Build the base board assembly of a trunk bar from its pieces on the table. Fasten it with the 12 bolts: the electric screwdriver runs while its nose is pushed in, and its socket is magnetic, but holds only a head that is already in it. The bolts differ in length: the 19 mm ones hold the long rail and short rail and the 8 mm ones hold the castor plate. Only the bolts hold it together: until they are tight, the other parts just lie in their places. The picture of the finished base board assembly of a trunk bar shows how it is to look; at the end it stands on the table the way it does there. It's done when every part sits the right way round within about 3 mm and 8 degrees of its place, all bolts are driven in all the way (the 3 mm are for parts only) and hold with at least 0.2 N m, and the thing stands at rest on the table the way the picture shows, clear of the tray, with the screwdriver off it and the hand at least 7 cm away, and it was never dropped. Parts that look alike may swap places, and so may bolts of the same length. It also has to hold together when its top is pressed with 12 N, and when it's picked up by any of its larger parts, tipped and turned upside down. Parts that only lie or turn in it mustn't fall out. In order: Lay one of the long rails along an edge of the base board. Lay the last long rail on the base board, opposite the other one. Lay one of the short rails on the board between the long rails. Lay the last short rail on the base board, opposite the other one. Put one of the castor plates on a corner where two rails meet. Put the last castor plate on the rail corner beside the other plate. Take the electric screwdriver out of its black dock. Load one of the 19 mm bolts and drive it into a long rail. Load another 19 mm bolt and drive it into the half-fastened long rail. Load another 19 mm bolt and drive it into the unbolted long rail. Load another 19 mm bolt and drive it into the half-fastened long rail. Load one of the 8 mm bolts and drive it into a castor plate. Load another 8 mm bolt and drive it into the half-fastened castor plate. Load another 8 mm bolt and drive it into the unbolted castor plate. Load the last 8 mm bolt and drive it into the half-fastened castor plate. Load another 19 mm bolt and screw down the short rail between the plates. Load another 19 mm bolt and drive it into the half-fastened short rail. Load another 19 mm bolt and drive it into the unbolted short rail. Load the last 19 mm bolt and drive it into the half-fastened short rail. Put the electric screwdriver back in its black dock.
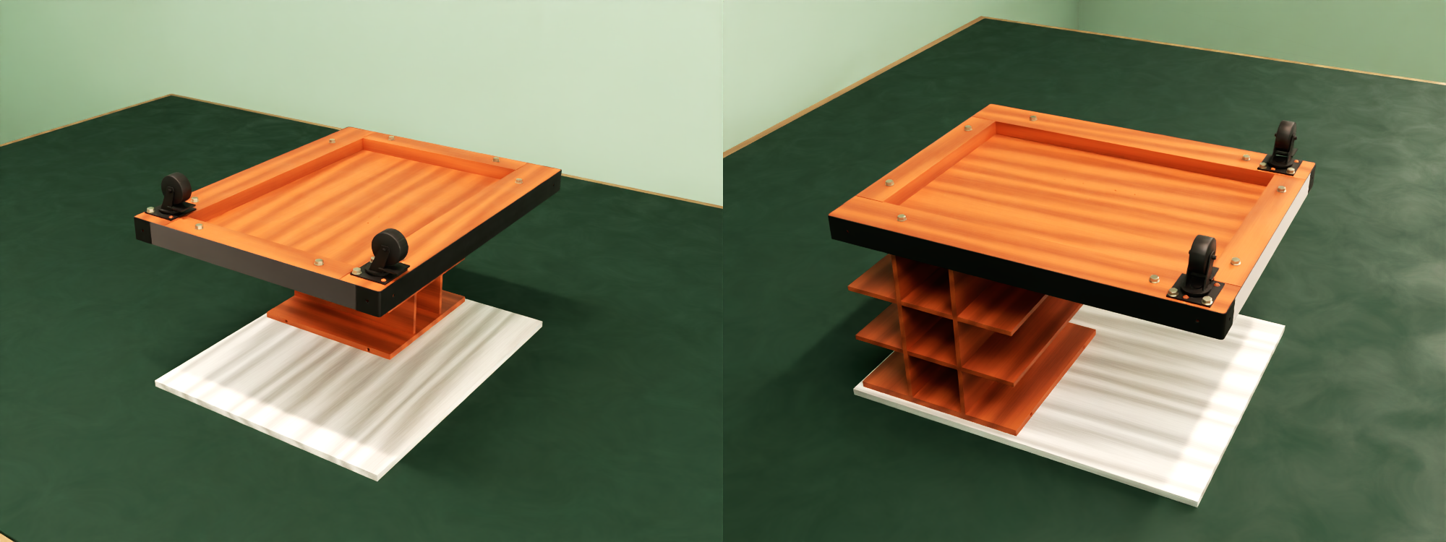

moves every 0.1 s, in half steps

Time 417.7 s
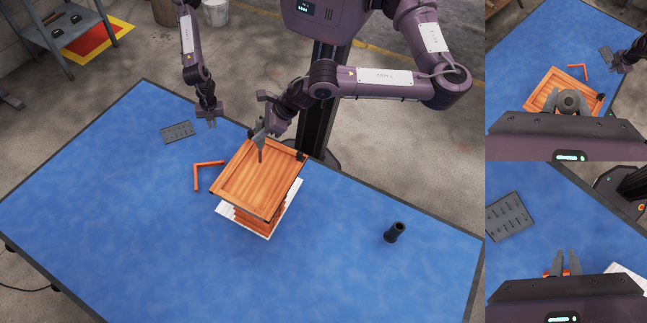C556 R450773481501600500600499508010e436659540 L492700411443582503505500600030e609644402

L407486537e395496495
L410486534
L417488532
L433490528
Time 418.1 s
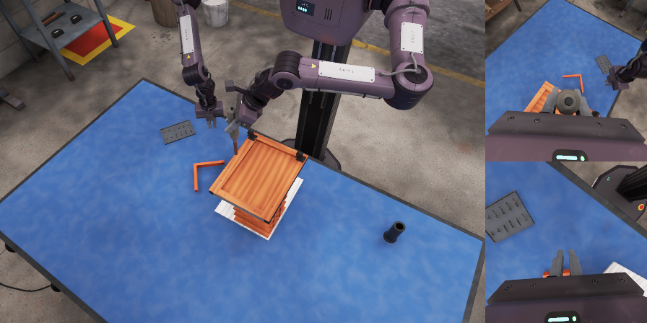C556 R450773481501600500600499508010e436659540 L472698418443582503504500600030e588644402

L456492520
L478494512
hold
L504496501
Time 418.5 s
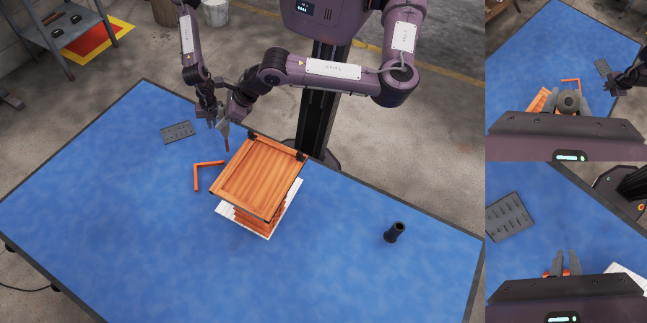C556 R450773481501600500600499508010e436659540 L467698421442582502504500600030e580643404

hold
hold
hold
B500499501
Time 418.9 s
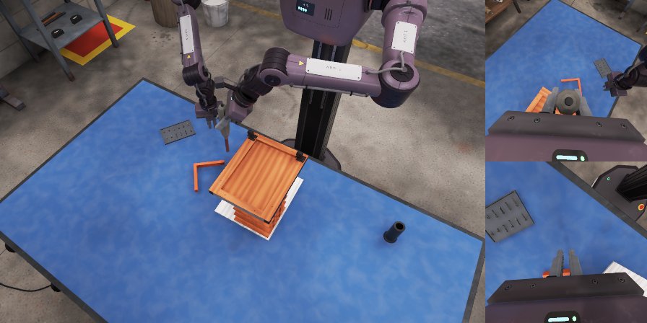C556 R450773481501600500600499508010e436659540 L467698421442582502504500600030e580644404

B499493505
B498482513
B498470521
B497460527
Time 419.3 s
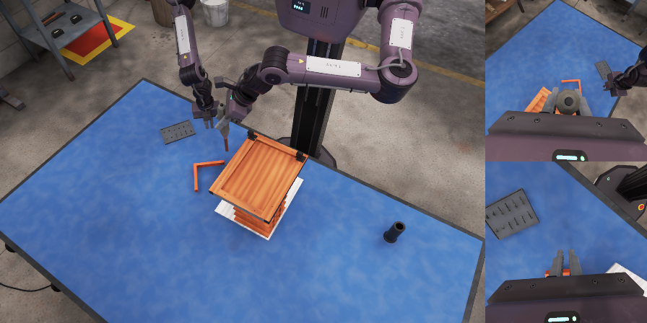C556 R446773481500600500599500513010e430659540 L466698421442581500500500600030e579644409

B497454531
B497452533
B497454532
B497461527
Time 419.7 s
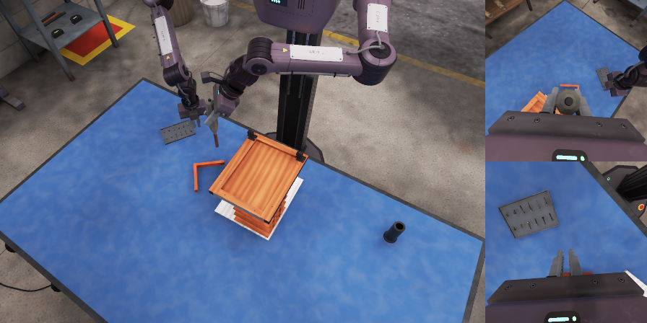C556 R431774483501600500597499522010e412659539 L457698425443582494490500599030e573644423

B498471521
B499484512
B499493506
R506496500499500502500 B497491507
